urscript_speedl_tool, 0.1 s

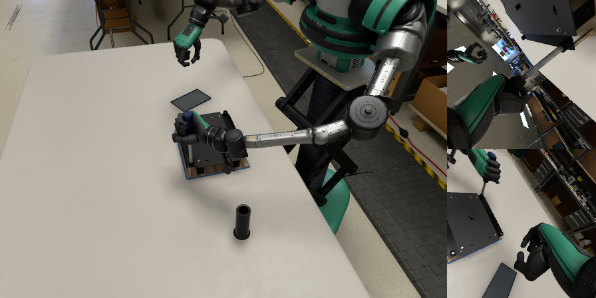R -116 593 1075, 0 100 0, -67 0 -74, 3, tips 18 34 106, 18 60 108, 6 43 74, -10 40 66, -22 40 60. L -160 632 741, -100 8 -5, 4 -13 -99, 0, tips 35 -64 102, 20 -38 67, 5 -37 67, -10 -33 63, -22 -32 59. Base. Camera 819, 0 68 73, 100 -1 0

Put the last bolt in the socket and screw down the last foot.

speedl(in_tool([0.000, 0.000, 0.000, 0.00, 0.00, 0.00]), a=5) # right
rq_move(249) # right
set_thumb([0.000, 0.000, 0.000]) # right
set_index([0.000, 0.000, 0.000]) # right
set_middle([0.000, 0.000, 0.000]) # right
set_ring([0.000, 0.000, 0.000]) # right
set_little([0.000, 0.000, 0.000]) # right
speedl(in_tool([0.000, 0.000, 0.000, 0.00, 0.00, 0.00]), a=5) # left
rq_move(255) # left
set_thumb([0.000, 0.000, 0.000]) # left
set_index([0.000, 0.000, 0.000]) # left
set_middle([0.000, 0.000, 0.000]) # left
set_ring([0.000, 0.000, 0.000]) # left
set_little([0.000, 0.000, 0.000]) # left
set_base([0.000, 0.000, 0.00])
